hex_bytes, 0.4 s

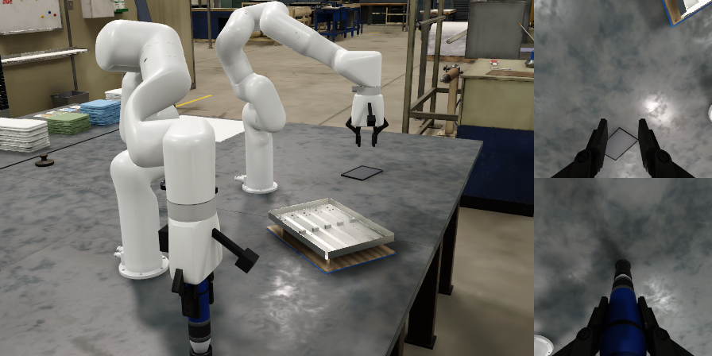R -122 482 813, 0 100 0, -36 0 -93, 38. L 321 472 1780, 0 100 0, -100 0 4, 40. Camera 1432, 0 32 95, 100 1 0

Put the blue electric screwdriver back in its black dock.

7FF7FF80E8008008005188008008008008008008CF
